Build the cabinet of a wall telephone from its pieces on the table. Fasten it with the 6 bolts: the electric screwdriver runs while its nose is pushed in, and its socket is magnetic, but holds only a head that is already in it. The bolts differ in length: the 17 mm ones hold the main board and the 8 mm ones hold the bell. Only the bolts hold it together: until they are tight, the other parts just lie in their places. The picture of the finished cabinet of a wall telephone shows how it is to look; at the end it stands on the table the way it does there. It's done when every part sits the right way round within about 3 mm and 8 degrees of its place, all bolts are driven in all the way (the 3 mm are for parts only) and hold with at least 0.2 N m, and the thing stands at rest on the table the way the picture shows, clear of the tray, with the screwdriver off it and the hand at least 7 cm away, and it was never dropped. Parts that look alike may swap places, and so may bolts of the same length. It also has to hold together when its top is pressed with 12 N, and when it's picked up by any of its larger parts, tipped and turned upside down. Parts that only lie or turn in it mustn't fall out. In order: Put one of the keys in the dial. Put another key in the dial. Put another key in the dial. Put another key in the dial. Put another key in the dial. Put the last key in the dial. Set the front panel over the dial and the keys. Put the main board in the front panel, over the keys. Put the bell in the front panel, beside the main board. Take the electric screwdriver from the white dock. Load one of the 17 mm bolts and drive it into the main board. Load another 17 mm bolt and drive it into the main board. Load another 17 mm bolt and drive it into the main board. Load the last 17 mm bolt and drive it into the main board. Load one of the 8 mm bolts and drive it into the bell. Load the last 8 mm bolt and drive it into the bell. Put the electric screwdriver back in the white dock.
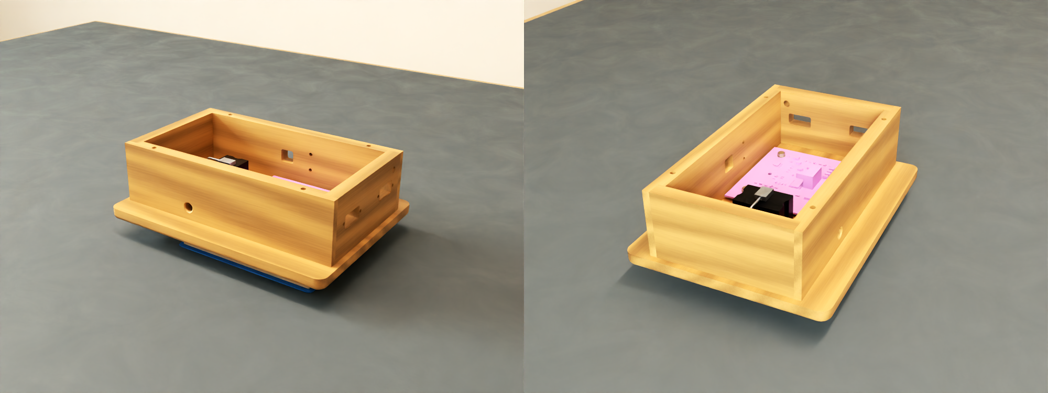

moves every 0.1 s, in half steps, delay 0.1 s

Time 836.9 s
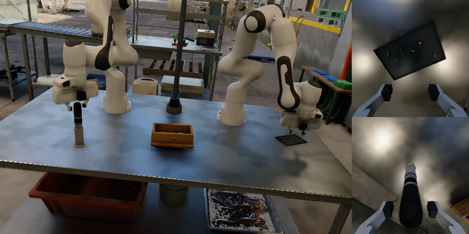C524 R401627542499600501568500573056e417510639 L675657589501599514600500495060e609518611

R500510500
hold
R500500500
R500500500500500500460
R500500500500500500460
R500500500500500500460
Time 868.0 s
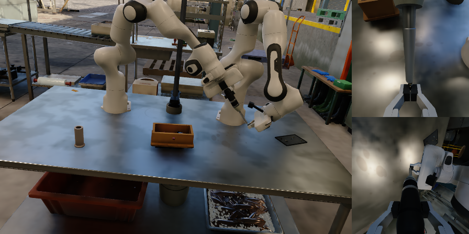C524 R579612586561578486578438496034e458522631 L607649580430570517523500597002e608512625

R503504499
R502502501
R502502501
R503504499
R506506499
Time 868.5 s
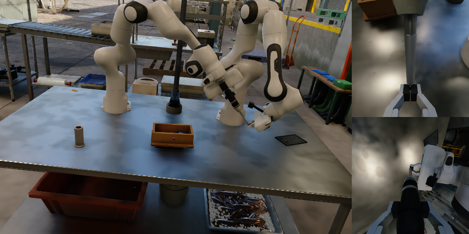C524 R579613586561578485578438496034e459523631 L607649580430570517523500597002e608512625

R506508499
R508512498
R510514499
R508510498
hold
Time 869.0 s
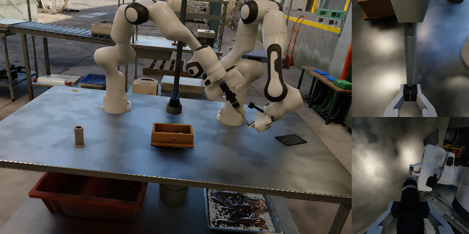C524 R581614586561578485578438496034e460524630 L607649580431570517523500597001e608512625

R500502500
R498500503
R498500503
hold
R503502499
